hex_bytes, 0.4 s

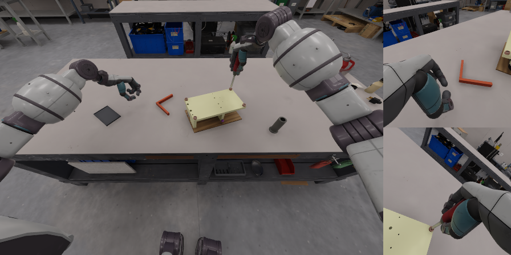R 241 373 659, 2 100 -1, -21 1 98, 21, tips 20 35 153, 34 77 155, 9 77 154. L -321 500 581, 38 90 -20, -33 -7 -94, 4, tips 25 -41 133, 26 -76 136, 9 -54 93. Base. Head 8 54. Camera 598, 0 81 59, 100 0 0

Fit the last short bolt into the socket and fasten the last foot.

8007F6869800800800F23800800800800800800800800800800800800800800800F79800800800800800800800800800800800800800800
